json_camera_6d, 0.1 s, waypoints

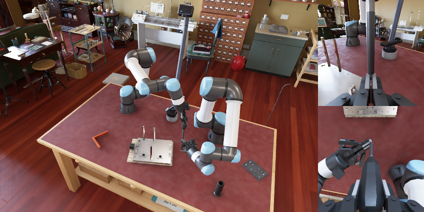R 167 88 1390, 31 78 55, 9 -60 80, 32. L 176 253 1490, -42 -45 79, 91 -24 35, 2. Camera 1252, 2 -79 -61
{"right": {"position": [0.167, 0.088, 1.390], "rotation": [-0.945, 0.200, 0.260, 0.092, -0.599, 0.795], "gripper": 0.032}, "left": {"position": [0.176, 0.253, 1.490], "rotation": [-0.038, -0.861, -0.507, 0.906, -0.245, 0.346], "gripper": 0.002}}

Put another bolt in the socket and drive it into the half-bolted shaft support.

{"right": {"position": [0.167, 0.090, 1.392], "rotation": [-0.942, 0.207, 0.265, 0.092, -0.599, 0.796], "gripper": 0.022}, "left": {"position": [0.176, 0.255, 1.492], "rotation": [-0.036, -0.857, -0.514, 0.905, -0.245, 0.346], "gripper": 0.000}}
